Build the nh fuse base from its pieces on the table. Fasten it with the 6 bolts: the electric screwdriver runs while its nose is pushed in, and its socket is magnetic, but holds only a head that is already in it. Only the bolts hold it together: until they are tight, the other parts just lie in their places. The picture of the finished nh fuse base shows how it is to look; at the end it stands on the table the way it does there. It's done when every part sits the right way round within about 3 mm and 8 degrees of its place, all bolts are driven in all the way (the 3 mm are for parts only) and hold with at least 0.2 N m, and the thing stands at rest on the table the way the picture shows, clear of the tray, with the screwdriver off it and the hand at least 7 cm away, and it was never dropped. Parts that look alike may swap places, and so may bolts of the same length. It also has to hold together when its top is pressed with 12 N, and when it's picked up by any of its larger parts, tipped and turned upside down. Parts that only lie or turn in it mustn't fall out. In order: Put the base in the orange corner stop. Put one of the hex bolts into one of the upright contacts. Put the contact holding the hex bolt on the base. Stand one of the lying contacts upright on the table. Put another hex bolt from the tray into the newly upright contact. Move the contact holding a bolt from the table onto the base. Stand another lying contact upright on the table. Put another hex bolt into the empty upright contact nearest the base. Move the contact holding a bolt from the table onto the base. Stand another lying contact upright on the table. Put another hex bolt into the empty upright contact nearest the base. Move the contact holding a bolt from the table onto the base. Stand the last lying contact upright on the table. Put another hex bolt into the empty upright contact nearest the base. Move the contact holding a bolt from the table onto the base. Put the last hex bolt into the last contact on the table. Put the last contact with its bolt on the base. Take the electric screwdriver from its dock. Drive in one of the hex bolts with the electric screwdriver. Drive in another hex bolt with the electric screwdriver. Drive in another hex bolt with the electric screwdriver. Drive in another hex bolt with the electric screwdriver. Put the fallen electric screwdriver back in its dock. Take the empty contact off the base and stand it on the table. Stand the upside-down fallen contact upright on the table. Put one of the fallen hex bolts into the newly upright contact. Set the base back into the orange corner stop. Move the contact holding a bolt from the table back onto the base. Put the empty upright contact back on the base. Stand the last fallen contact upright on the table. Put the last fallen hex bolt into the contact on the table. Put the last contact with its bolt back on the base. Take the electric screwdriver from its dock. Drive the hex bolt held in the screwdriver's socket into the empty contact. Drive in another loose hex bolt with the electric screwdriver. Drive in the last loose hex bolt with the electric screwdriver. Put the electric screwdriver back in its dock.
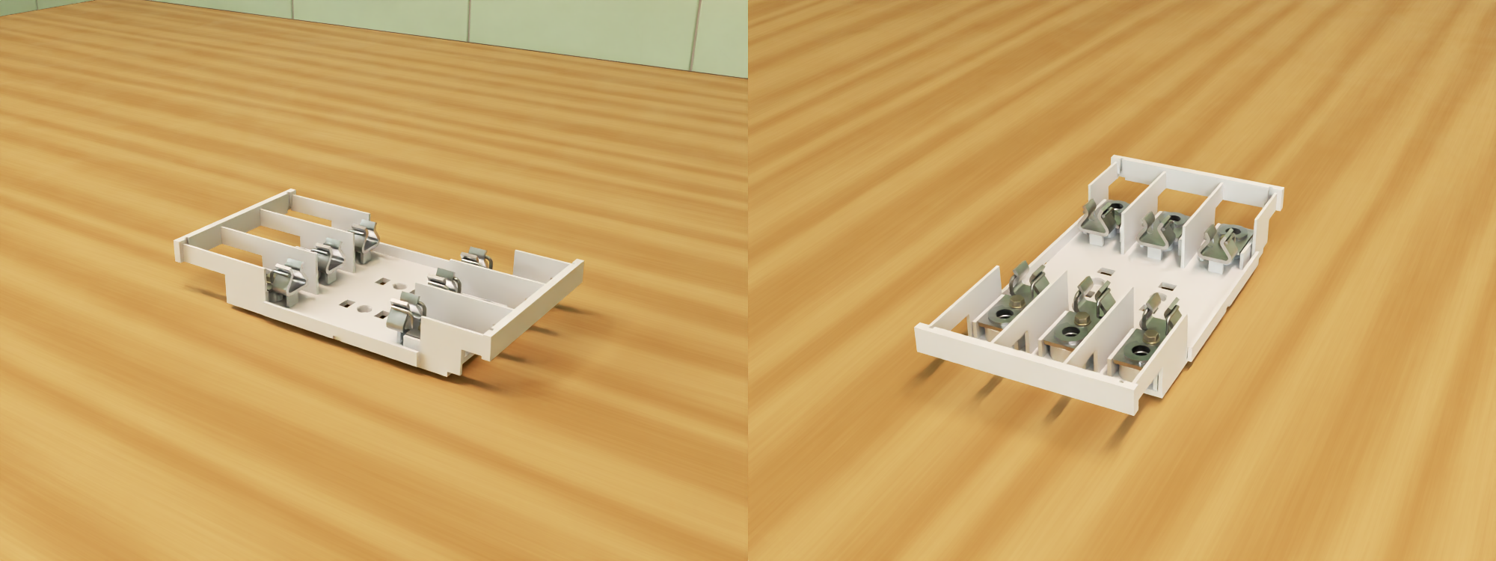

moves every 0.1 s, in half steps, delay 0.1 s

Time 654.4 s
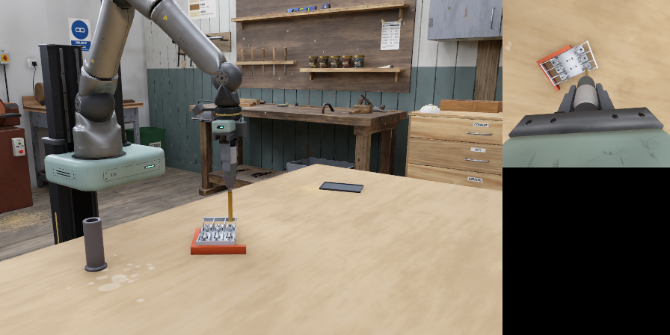C513 R487564534503600499532500595036e419448557

hold
hold
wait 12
B500499501
B500497503
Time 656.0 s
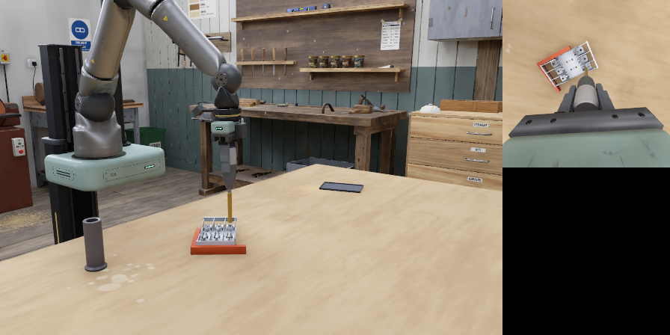C513 R487564534503600499533500594036e420448557

hold
hold
R500498502
hold
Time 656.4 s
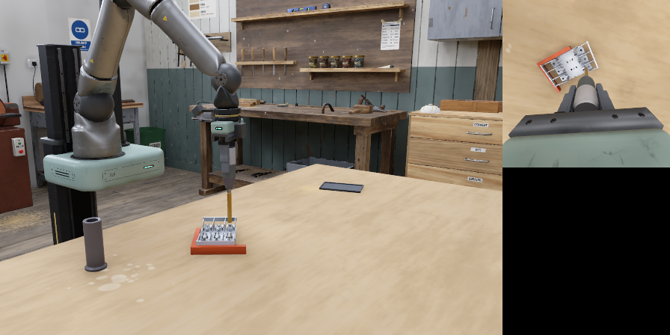C513 R487564534503600499532500595036e419448557

hold
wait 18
R502498502
R502498504
hold
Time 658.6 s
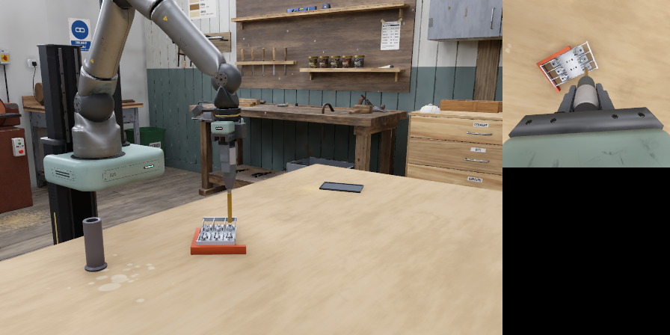C513 R487564534503600499532500595036e419448557

hold
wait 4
B500500499
hold
B500500499
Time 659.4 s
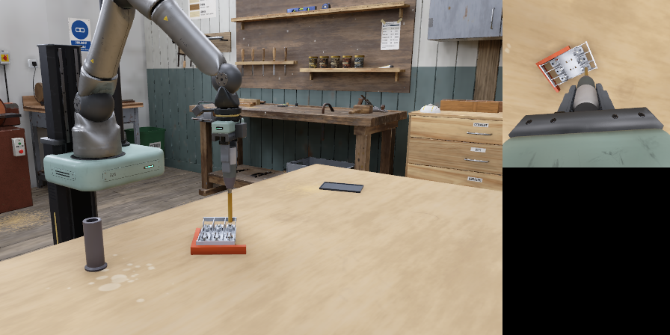C513 R487564534503600499533500595036e419448557

hold
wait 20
R498498498
hold
hold
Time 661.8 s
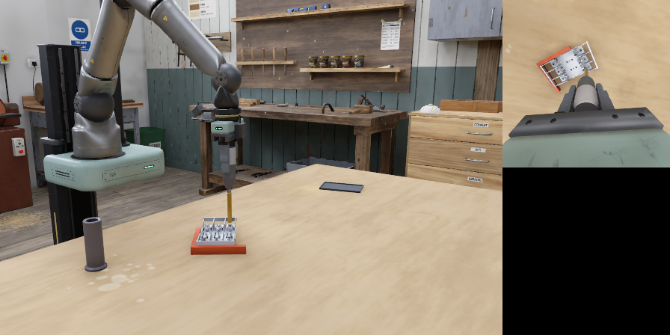C513 R487564534503600499533500594036e419448557

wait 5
B500502498
B500503497
B500503497
hold
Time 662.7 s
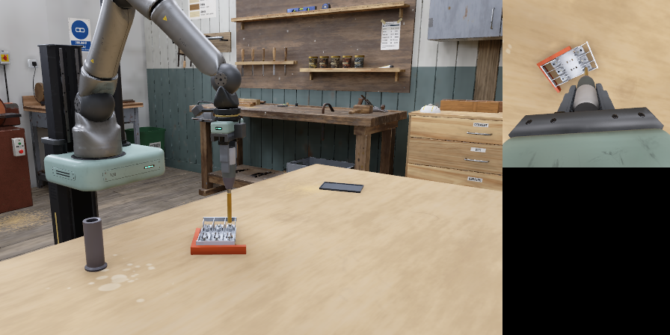C513 R487564534503600499533500594036e419448557

hold
hold
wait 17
R500500500
R500506500
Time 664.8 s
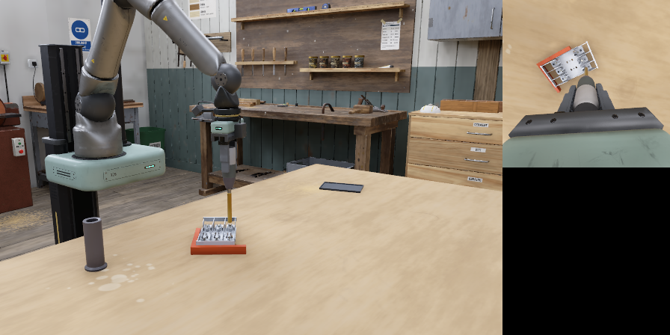C513 R487564534503600499533500594036e420448557

R500512500e500514500
R500510500
hold
hold
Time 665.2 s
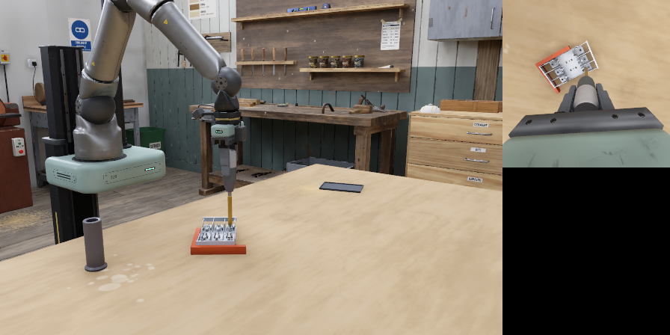C513 R487567534503600499533500594036e420450557

hold
hold
hold
hold
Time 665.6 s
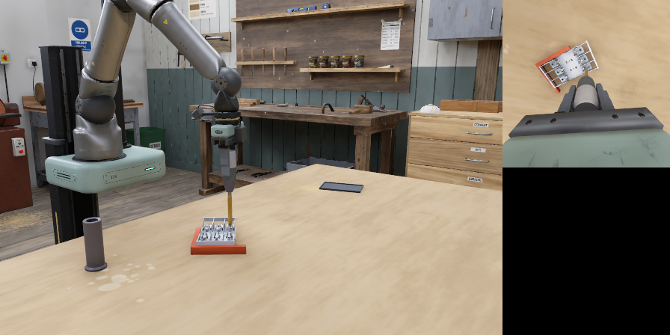C513 R487567534503600499533500594036e420450557

hold
hold
hold
hold
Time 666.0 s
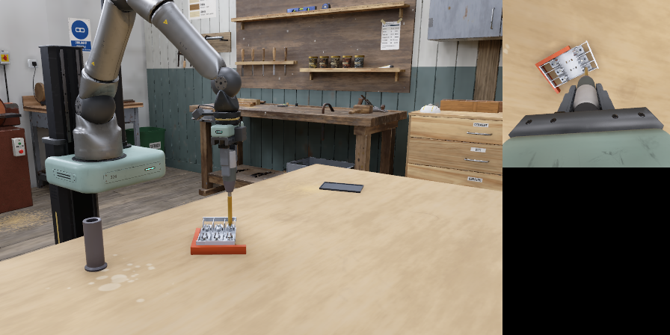C513 R487567534503600499533500594036e420450557

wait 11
R498504500e498510502
R498516500e498520502
R498524500e502526500
R500522500
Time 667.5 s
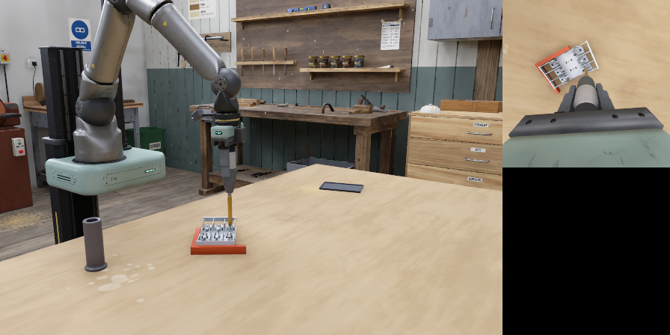C513 R487568534503600499533500594036e419452557

hold
hold
hold
hold
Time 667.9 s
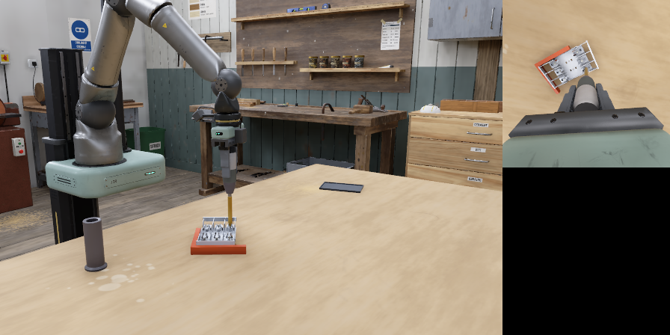C513 R487568534503600499533500594036e419453558

hold
hold
hold
hold
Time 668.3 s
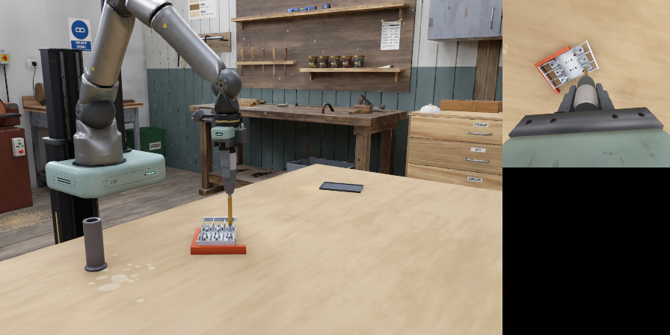C513 R487568534503600499533500594036e419453558

hold
hold
hold
hold
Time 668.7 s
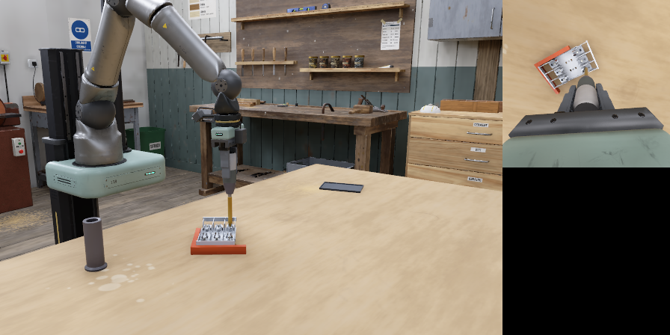C513 R487568534503600499533500594036e419453558

hold
hold
hold
hold
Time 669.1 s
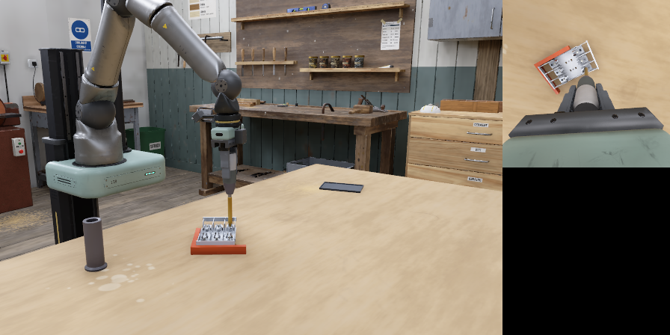C513 R487568534503600499533500594036e419453558

hold
hold
hold
hold
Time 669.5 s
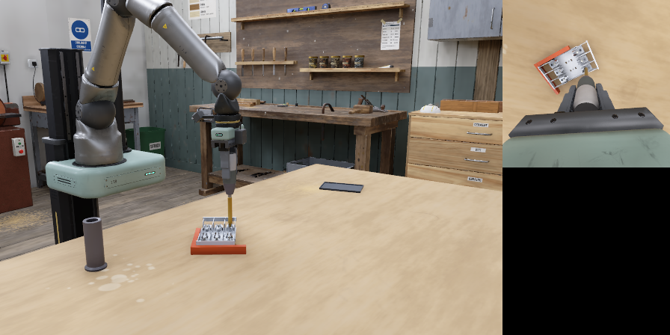C513 R487568534503600499533500594036e419453558

hold
hold
hold
hold
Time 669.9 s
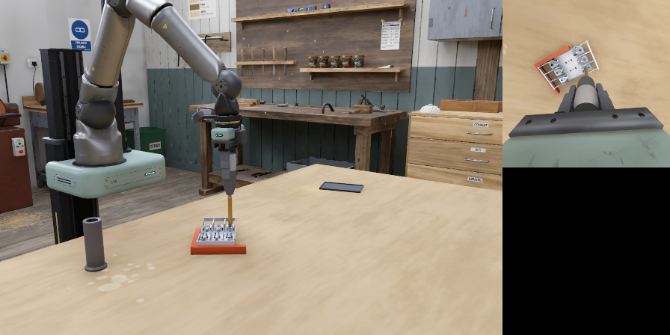C513 R487569534503600499533500594036e419453558

hold
R498514500
hold
hold
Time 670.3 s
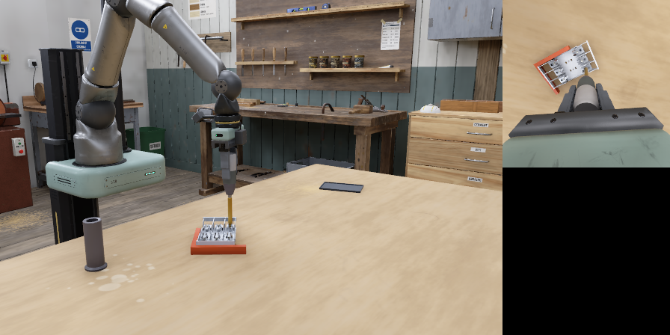C513 R487569534503600499533500594036e419453558

hold
hold
hold
hold
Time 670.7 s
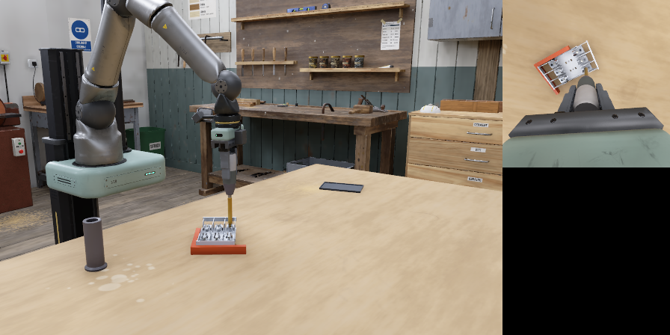C513 R487569534503600499533500594036e419453558

hold
hold
hold
hold
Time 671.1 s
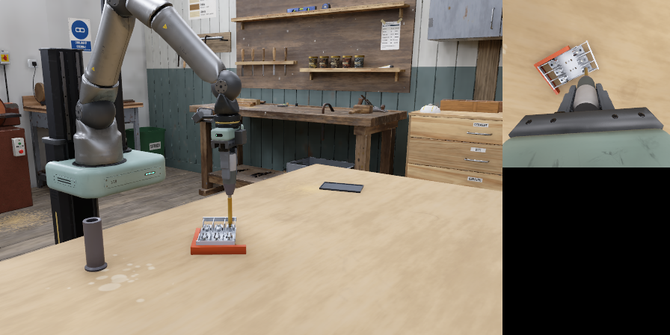C513 R487569534503600499533500594036e419453558

hold
hold
hold
hold
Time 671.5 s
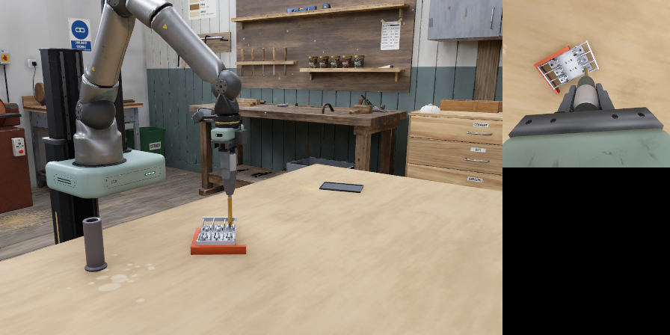C513 R487569534503600499533500594036e419453558

hold
hold
hold
hold
hold
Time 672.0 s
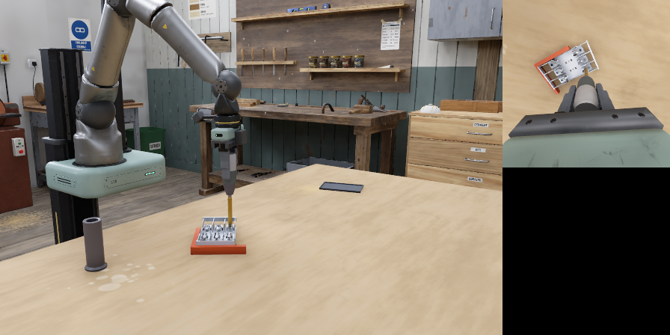C513 R487569534503600499533500594036e419453558

hold
hold
R498514504498500502500
R499514516488500501500
R497518530478500501500
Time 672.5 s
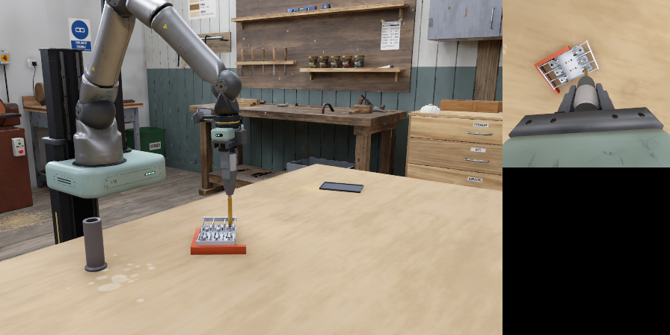C513 R487569534503600498533500594036e419453558

R498522538470500501500
R498524542468500501500
R498528540468500501500
R496530536472500501500
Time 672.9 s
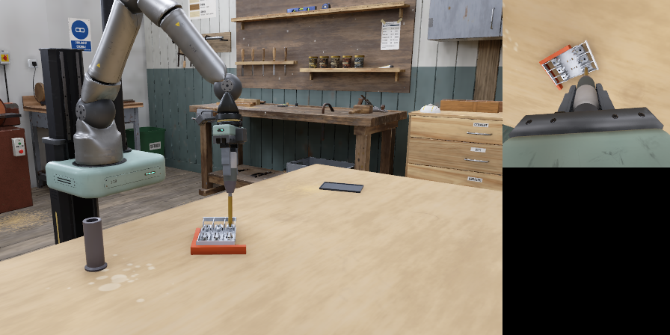C513 R487570542504597475533523591036e423449573

R495526530476502501500
R497522524482502501500
R497512512490500502500
R496504506498500502500
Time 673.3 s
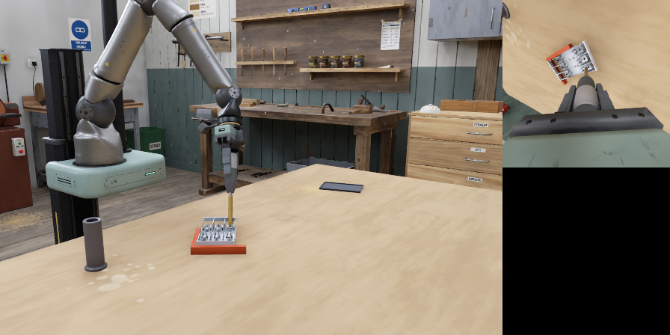C513 R487572550504588453534543584036e429450586

R496498502
R496494502
R496490502
R496480506
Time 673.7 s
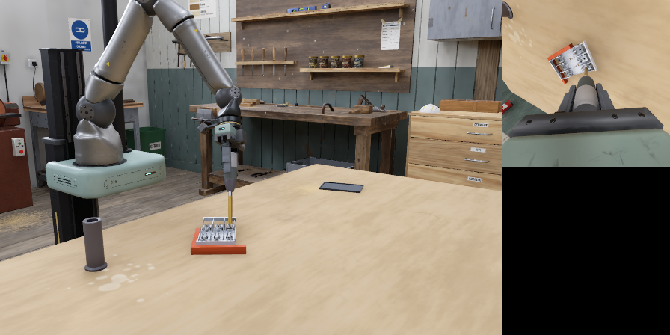C513 R487571551504588452534544583036e428450587

R501474512
R503472516
R503472516
R501476514
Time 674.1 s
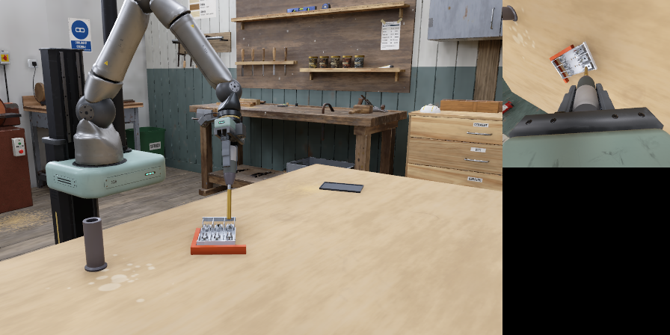C513 R486567553503588453534544584036e425447588

R500486508
hold
hold
hold
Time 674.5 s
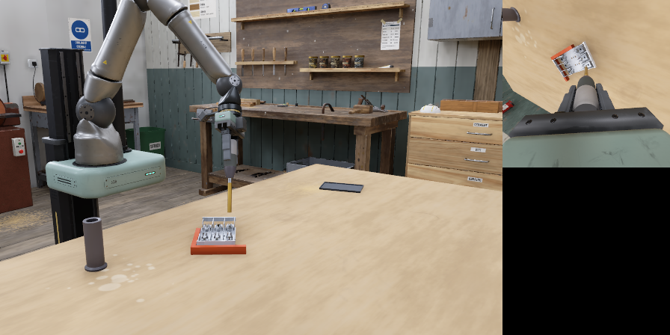C513 R487563555503588453534544584036e422446589

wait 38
R498496494502500500500
R495492482512500499500
R490486466522500499500
R488482455530500501500
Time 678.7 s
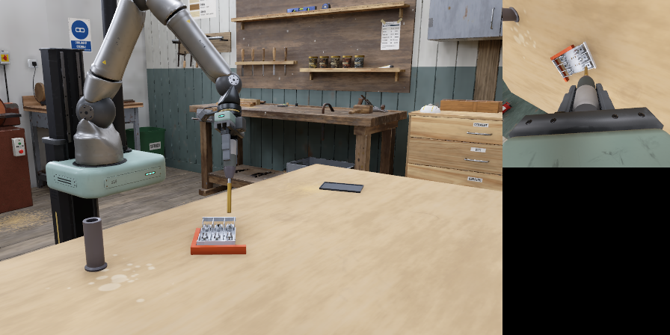C513 R486563553504590456534540585036e421446587

R488482449534500500500
R487484443536500500500
R488488447534498500500
R492492458528498501500
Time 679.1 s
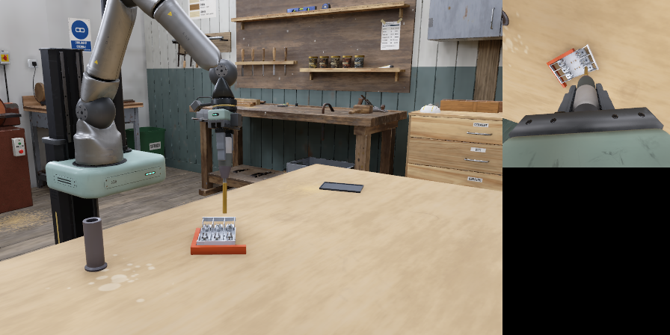C513 R483559542503598481534517593036e415445576

R495494470520500501500
R495496480512500501500
R495496486506500500500
R498496492504500500500
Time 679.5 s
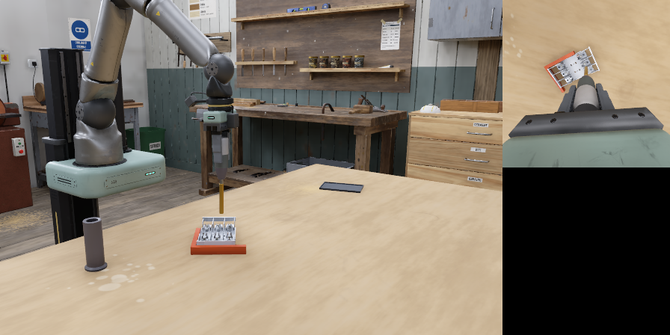C513 R482558534502600497533502594036e414447568

R500498494
hold
hold
hold
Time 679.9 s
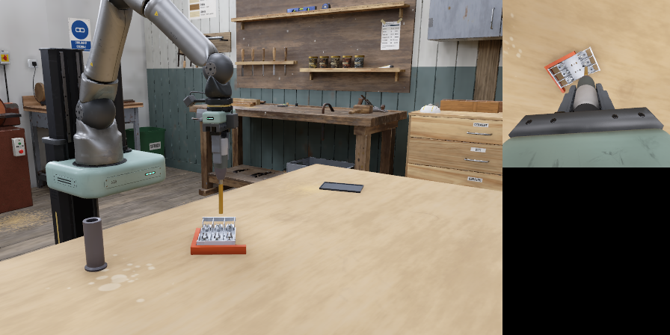C513 R481558533502600499533500594036e414447566

hold
hold
hold
R500498500502500500500
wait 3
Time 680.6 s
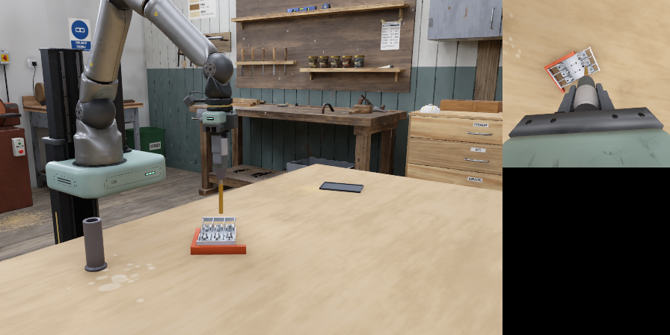C513 R482558533502600500533499594036e414448566

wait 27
R498498500500498500500
R496504500500488502500e494506492
R494512502500474502500e493510480
R492518502500462502500e491510470
R492520502500450502500e486510461
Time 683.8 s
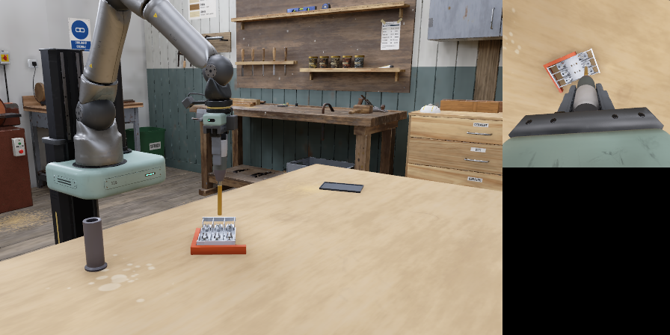C513 R481560533501600500519499598036e413449562

R492520502502444500500e482512455
R494514502502444496500e478512457
R498506502500448496500e476510463
R500500500498460496500e479510471
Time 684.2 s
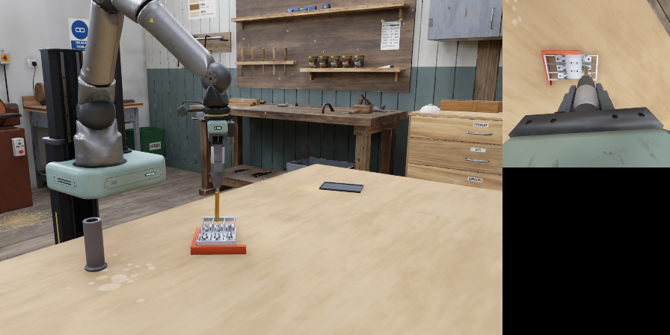C513 R479564534502600502482499598036e409451555

R500500500500474496500
hold
R502498502500498500500
hold
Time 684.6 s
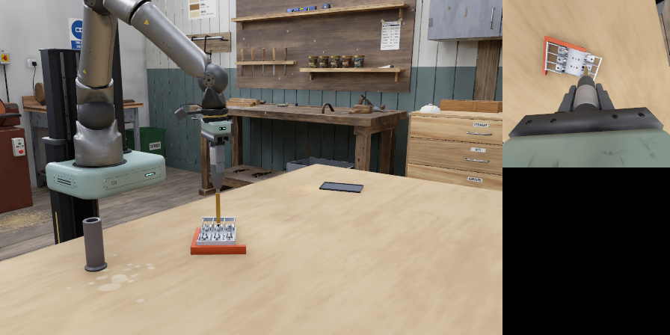C513 R479565534504600502461500592036e406453550

hold
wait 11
R498498500
hold
hold
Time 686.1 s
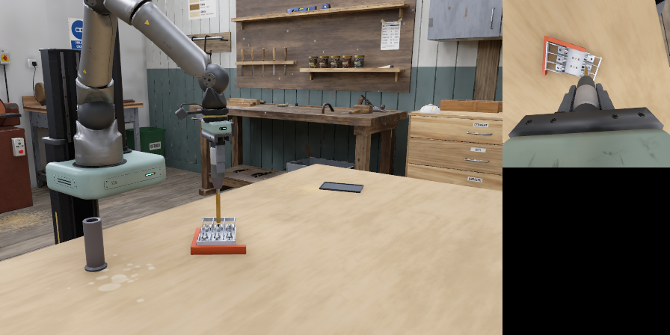C513 R479565534504600501461500592036e406453550

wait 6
B500502498
B500504496
R500498500
hold
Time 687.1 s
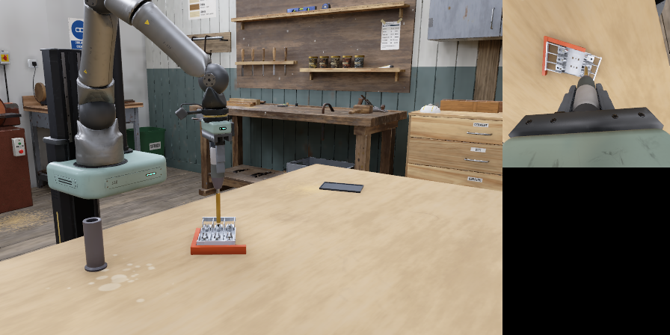C513 R479565534504600501462500592036e407453551

hold
hold
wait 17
R500500500
R500506500
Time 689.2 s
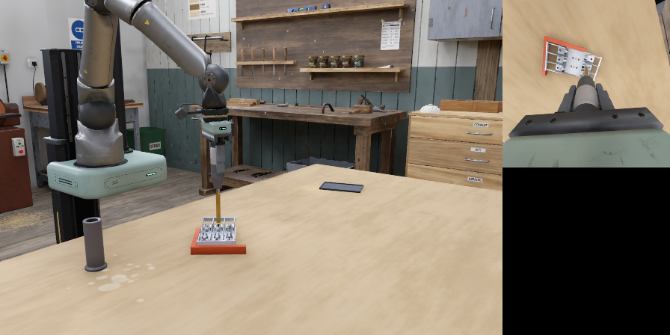C513 R479565534504600501462500592036e407453551

R500512500e500516500
R500510500
hold
hold
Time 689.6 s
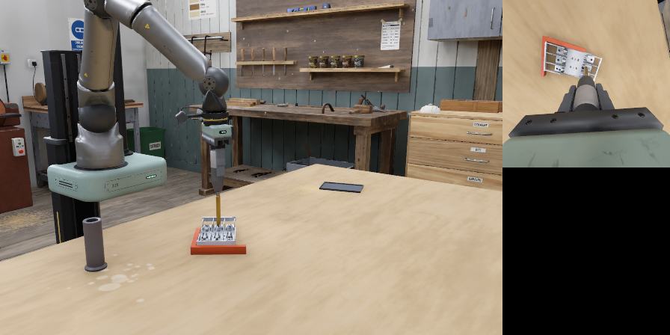C513 R479567534504600502462500592036e407455551

hold
hold
hold
hold
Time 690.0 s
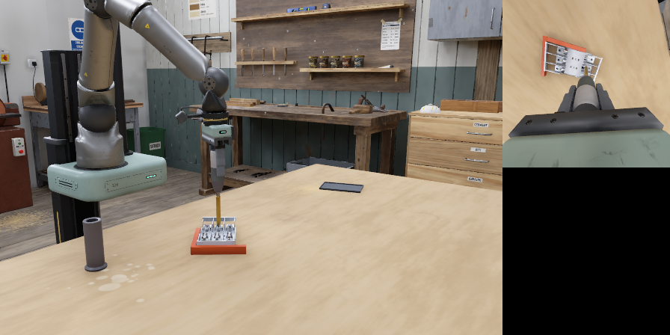C513 R479567534504600501462500592036e407455551

hold
hold
hold
hold
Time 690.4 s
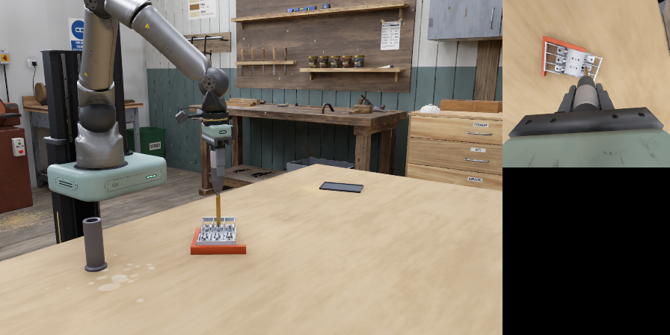C513 R479567534504600501462500592036e407455551

hold
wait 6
R498498502
R498498504
hold
